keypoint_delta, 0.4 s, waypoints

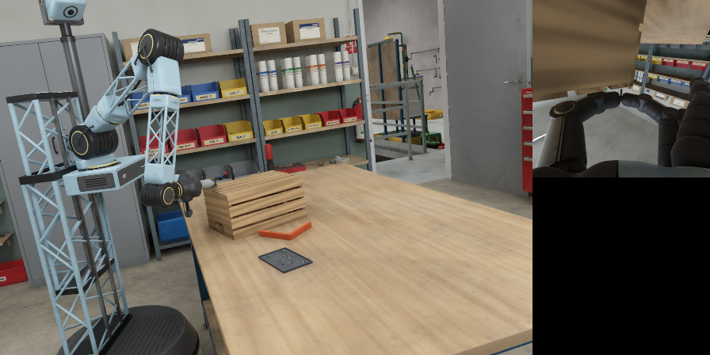R -273 310 1555, 39 11 91, -92 5 39, 0, tips 0 -13 158, 30 114 165, 0 10 160, -30 114 165. Base. Camera 1250, -3 20 98, 99 13 0

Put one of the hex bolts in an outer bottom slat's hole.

R499504501t500501499i500500499m500499499r500499499 B500500500
